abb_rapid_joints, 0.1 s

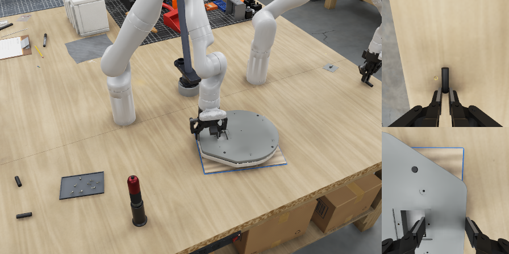R joints 60 34 29 119 -30 33 -26, 357 -93 819, 0 0 -100, -29 -96 0, 68. L joints -70 48 -13 91 14 43 55, 304 783 789, 0 0 -100, -7 -100 0, 12. Camera 1199 -571 1741, -67 32 -67, 44 90 0
T_ROB_R: MoveAbsJ [59.6,34.5,29.4,119.1,-29.9,33.5,-25.8], vmax, fine, tool0;
T_ROB_R: g_MoveTo 68.0;
T_ROB_L: MoveAbsJ [-69.7,48.0,-12.9,91.2,13.9,42.5,54.7], vmax, fine, tool0;
T_ROB_L: g_MoveTo 11.7;

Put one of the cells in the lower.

T_ROB_R: MoveAbsJ [58.9,34.6,28.8,119.4,-30.5,32.7,-25.1], vmax, fine, tool0;
T_ROB_R: g_MoveTo 55.4;
T_ROB_L: g_MoveTo 7.4;
